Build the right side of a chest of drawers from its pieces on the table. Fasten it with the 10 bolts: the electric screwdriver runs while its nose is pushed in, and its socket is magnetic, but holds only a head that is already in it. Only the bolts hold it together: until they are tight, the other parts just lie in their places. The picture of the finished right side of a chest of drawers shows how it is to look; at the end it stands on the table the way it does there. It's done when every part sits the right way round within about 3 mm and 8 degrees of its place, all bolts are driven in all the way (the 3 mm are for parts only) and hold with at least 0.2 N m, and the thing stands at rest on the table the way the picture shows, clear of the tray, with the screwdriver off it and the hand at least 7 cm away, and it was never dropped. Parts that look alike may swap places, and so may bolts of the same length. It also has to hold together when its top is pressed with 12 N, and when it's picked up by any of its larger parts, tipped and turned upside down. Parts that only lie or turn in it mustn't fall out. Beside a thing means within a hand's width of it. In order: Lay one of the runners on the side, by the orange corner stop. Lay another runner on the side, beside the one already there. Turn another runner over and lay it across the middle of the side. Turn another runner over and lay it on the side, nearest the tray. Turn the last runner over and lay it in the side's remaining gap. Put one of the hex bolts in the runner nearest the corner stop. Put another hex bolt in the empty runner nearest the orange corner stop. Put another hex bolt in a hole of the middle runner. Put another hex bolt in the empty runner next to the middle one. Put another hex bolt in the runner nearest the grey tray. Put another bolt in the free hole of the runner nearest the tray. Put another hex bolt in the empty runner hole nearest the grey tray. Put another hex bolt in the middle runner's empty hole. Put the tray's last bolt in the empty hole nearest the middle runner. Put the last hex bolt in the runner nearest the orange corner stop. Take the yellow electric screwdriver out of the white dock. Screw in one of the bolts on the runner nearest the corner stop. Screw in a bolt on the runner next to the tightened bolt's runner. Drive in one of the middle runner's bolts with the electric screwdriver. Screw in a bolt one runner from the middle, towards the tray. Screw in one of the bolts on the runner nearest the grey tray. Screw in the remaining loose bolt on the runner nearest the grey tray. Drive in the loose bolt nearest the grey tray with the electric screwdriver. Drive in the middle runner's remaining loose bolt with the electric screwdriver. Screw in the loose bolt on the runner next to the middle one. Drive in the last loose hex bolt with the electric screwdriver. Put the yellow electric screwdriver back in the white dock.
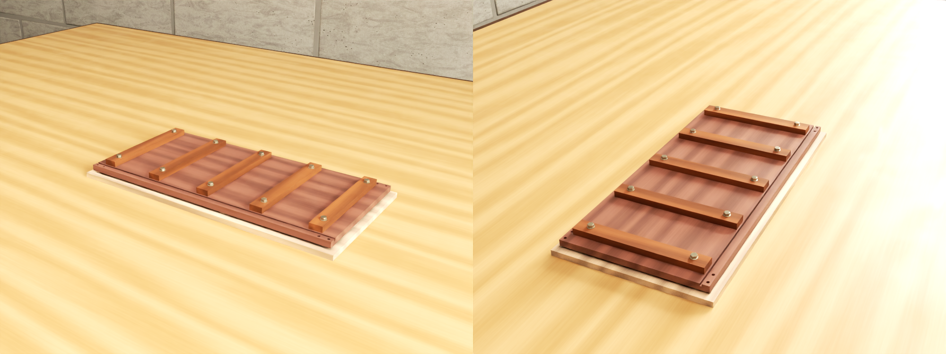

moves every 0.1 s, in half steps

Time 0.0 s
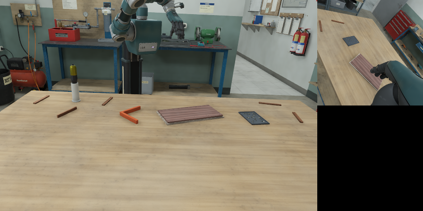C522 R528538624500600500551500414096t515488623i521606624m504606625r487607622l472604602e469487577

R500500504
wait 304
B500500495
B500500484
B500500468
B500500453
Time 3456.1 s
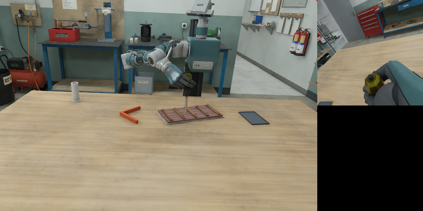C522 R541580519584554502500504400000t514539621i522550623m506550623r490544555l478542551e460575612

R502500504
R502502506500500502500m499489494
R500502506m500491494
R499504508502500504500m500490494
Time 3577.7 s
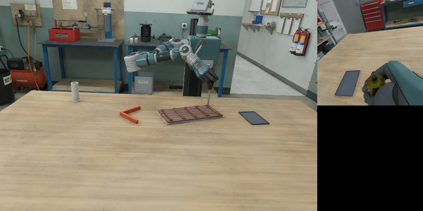C522 R579585562576565503500504400000t515540622i524548623m506550623r490544555l478542551e465577606

hold
R502506502
hold
hold
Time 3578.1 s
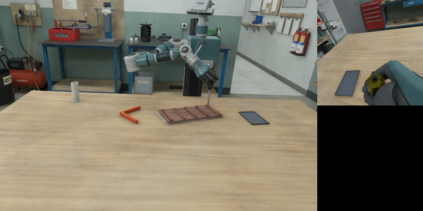C522 R579586562576565503500504400000t515540622i524548623m506550623r490544555l478542551e465577606

hold
hold
R502506502
hold
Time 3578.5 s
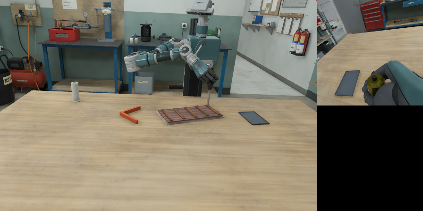C522 R579586562576565503500504400000t515540622i524548623m506550623r490544555l478542551e465577606

hold
hold
R502506502
hold
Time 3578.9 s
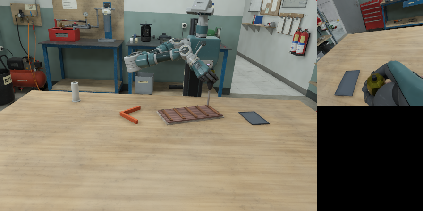C522 R579586562576565503500504400000t515540622i524548623m506550623r490544555l478542551e465577606

R502508502
hold
hold
hold
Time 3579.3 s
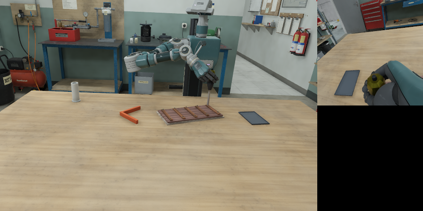C522 R579586562576565503500504400000t515540622i524548623m506550623r490544555l478542551e465577606

hold
R504506504
hold
hold
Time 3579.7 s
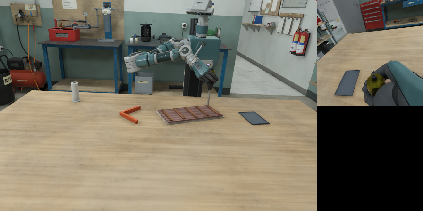C522 R579586562576565503500504400000t515540622i524548623m506550623r490544555l478542551e465578606

R502506502
hold
hold
R502506504
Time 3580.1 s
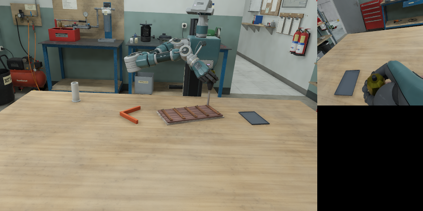C522 R579586562576565503500504400000t515540622i524548623m506550623r490544555l478542551e465578606

R502508504
hold
hold
R504506502
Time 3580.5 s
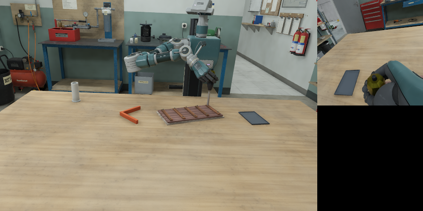C522 R579587562576565502500504400000t515540622i524548623m506550623r490544555l478542551e465578606

hold
Rm498484489
hold
hold
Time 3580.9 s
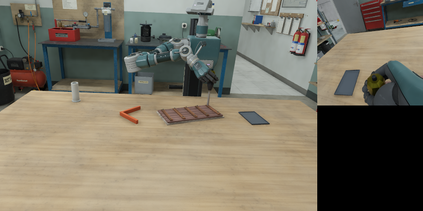C522 R579587562576565503500504400000t515540622i524548623m506550623r490544555l478542551e465578606

hold
hold
hold
hold
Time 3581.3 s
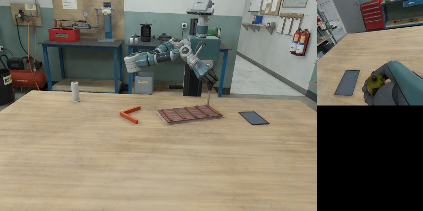C522 R579587562576565503500504400000t515539622i524548623m506550623r490544555l478542551e465578606

hold
hold
R502506504
hold
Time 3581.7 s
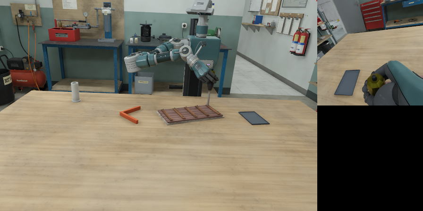C522 R579587562576565503500504400000t515540622i524548623m506550623r490544555l478542551e465578606

hold
hold
hold
hold
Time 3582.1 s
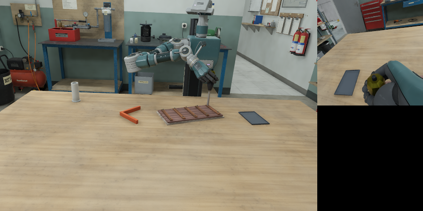C522 R579587562576565503500504400000t515540622i524548623m506550623r490544555l478542551e465578606

hold
hold
hold
hold
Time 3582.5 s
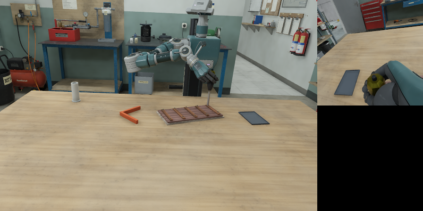C522 R579587562576565502500504400000t515540622i524548623m506550623r490544555l478542551e465578606

hold
hold
R504502502
R506494502502500502500
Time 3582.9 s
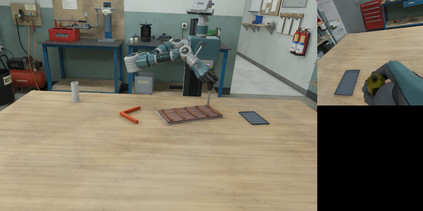C522 R579587562576565502500504400000t515540622i524548623m506550623r490544555l478542551e465578606

R514492503501500510500
R526498502501500518500
R536500502500500524500
R538502501500500528500
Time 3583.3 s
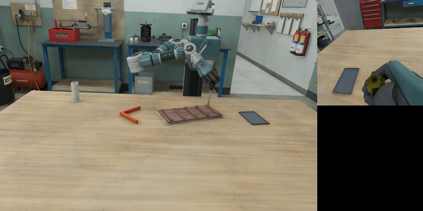C522 R583587562569573503500505400000t515540622i524548623m506550624r490544555l478542551e472576599

R538504503500500528500
R538506503500502528500
R538508503500502530500
R538510501500500530500e567466451
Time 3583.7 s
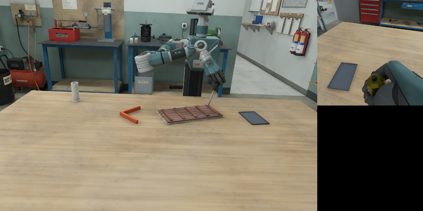C522 R589589562554584503498504400000t515540622i524548623m506550624r490544555l478542551e484572587

R536506502500500528500
R530496502500500526500
R519480491501500514500
R504462472500500496500
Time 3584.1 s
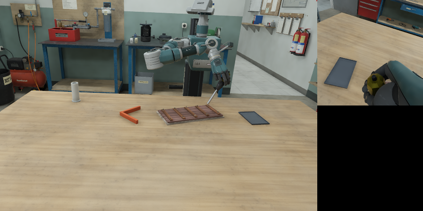C522 R595589562540592503498504400000t515540622i524548623m506550624r490544555l478542551e496565580

R490456447500502476500
R479462429500502466500
R477472419499500460500e444538536
R474480418499500458500
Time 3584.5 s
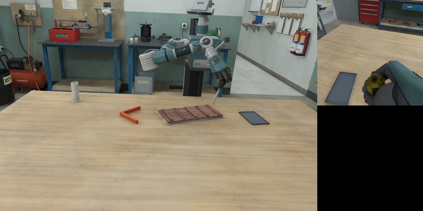C522 R593582548558582503498505400000t515540622i524548623m506550624r490544555l478542551e488569585

R477490425499500462500
R482500441498500468500
R489506463499500480500
R497504484499502490500
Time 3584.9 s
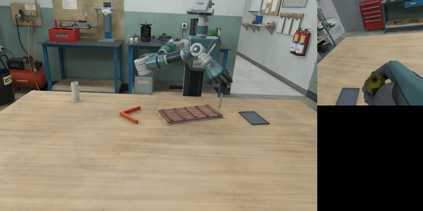C522 R589581536573568503500505400000t515540622i524548623m506550624r490544555l478542551e482577590

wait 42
Rt499529486
hold
hold
hold
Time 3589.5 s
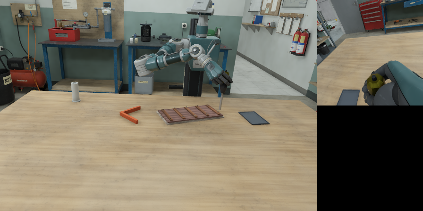C522 R589581535575566503499505400000t515540622i524548623m506550624r490544555l478542551e482578590

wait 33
Rt500529485
hold
hold
hold
hold
hold
hold
hold
hold
hold
hold
hold
hold
hold
hold
hold
hold
hold
hold
hold
hold
hold
hold
hold
R500500504t499529486
hold
R498502506
R499502508
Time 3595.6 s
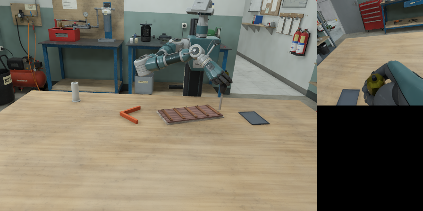C522 R589581535575566503499505400000t515540622i524548623m506550624r490544555l478542551e481578591

R499504510
R499504510
R499504508
R497504508
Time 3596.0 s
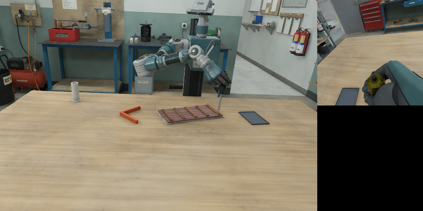C522 R588583537575566503499505400000t515540622i524548623m506550624r490544555l478542551e480579592

R499502508
hold
hold
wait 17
R502500502
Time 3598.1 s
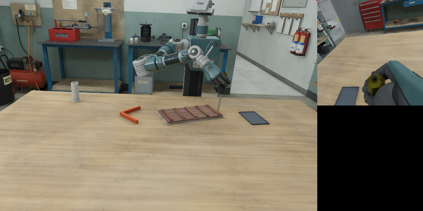C522 R588583538575566503499505400000t515540622i524548623m506550624r490544555l478542551e480579592

R502500504
R502502504
R502502504
R502504502
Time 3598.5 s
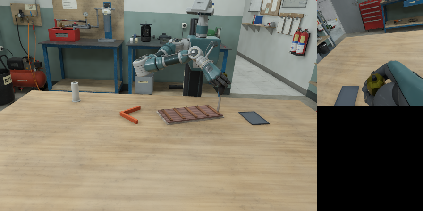C522 R588584538575566503499505400000t515540622i524548623m506550624r490544555l478542551e480579592

hold
R502502502
hold
R500502502
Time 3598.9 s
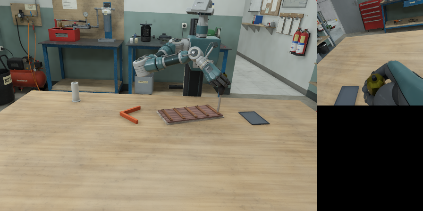C522 R588584538575566503499505400000t515540622i524548623m506550624r490544555l478542551e480580592

hold
R500504502
R502504502
hold
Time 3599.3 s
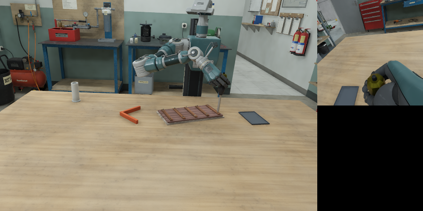C522 R588584538575566502499505400000t515540622i524548623m506550624r490544555l478542551e480580593

hold
hold
hold
hold
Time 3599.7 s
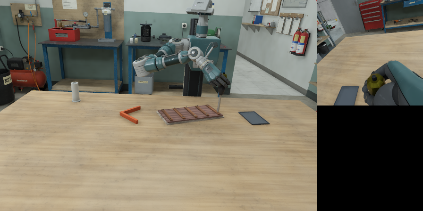C522 R588584538575566502499505400000t515540622i524548623m506550624r490544555l478542551e480580592

hold
hold
hold
hold
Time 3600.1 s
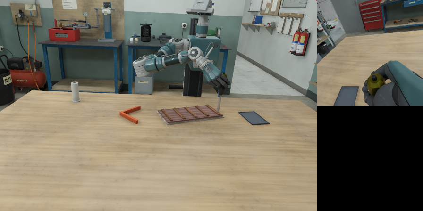C522 R588584538575566503499505400000t515540622i524548623m506550624r490544555l478542551e480580592

hold
hold
hold
hold
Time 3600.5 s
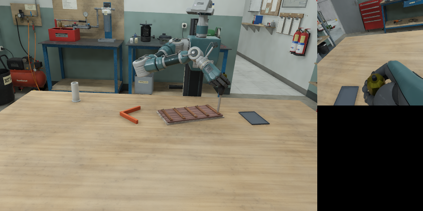C522 R588584538575566503499505400000t515540622i524548623m506550624r490544555l478542551e480580592

hold
hold
hold
hold
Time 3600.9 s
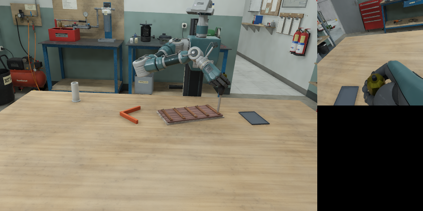C522 R588584538575566503499505400000t515540622i524548623m506550624r490544555l478542551e480580592

R502504504
R502506504
hold
R500508502
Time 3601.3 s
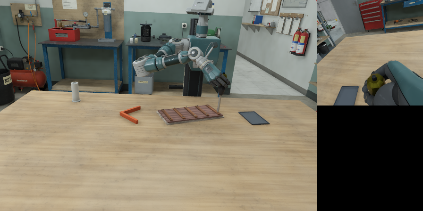C522 R588585538575566502499505400000t515540622i524548623m506550624r490544555l478542551e480580593

hold
R500510502
hold
hold
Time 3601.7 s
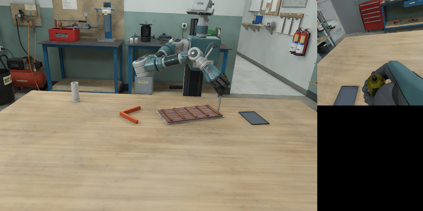C522 R588585538575566502499505400000t515540622i524548623m506550624r490544555l478542551e479580593

hold
hold
hold
hold
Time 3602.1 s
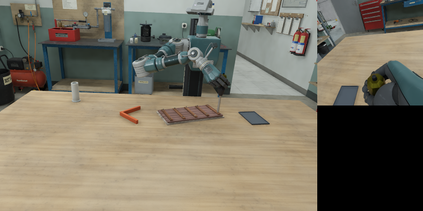C522 R588585538575566502499505400000t515540622i524548623m506550624r490544555l478542551e479580593

hold
hold
R502506502
hold
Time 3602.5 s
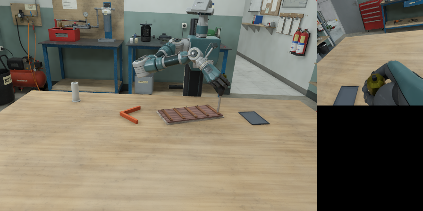C522 R588585538575566502499505400000t515540622i524548623m506550624r490544555l478542551e479580593

hold
hold
R502508502
hold
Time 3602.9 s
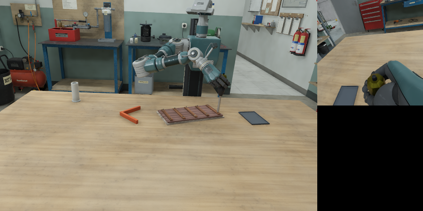C522 R588585538575566502499505400000t515540622i524548623m506550624r490544555l478542551e479580593

hold
hold
hold
hold
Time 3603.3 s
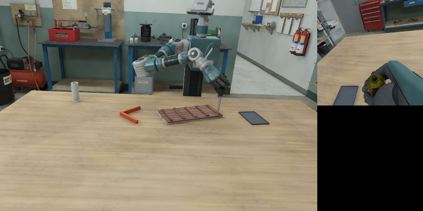C522 R588586538575566502499505400000t515540622i524548623m506550624r490544555l478542551e479581593

R502508504
hold
hold
hold
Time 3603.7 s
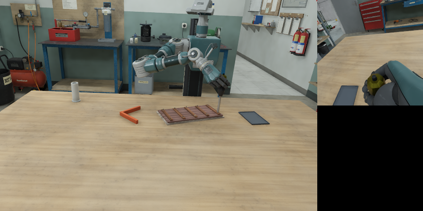C522 R588586538575566502499505400000t515540622i524548623m506550624r490544555l478542551e479581593

hold
Re496496502
R502508502
hold
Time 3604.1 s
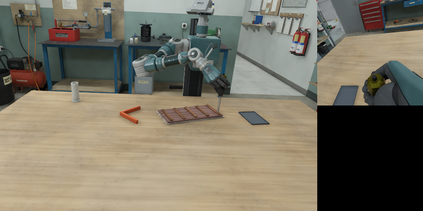C522 R588586538575566502499505400000t515540622i524548623m506550624r490544555l478542551e479580593

hold
hold
hold
hold
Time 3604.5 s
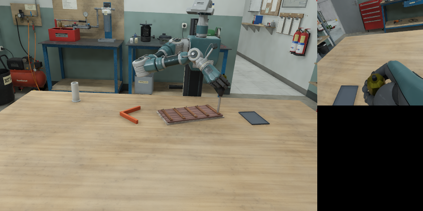C522 R588586538575566502499505400000t515540622i524548623m506550624r490544555l478542551e479580593

R502508504
hold
R500508502
R500510502
